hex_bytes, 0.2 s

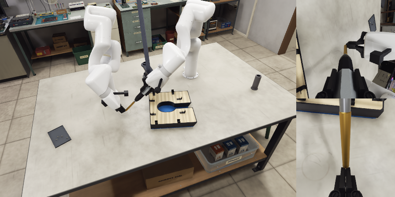R -207 817 891, 45 89 7, 14 0 -99, 1. L -52 699 913, -70 71 -9, -71 -70 -4, 29. Camera 923, -4 64 77, 100 6 0

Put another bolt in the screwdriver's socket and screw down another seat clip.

800800800800800800ED08007FF8007EF7F6401FD5
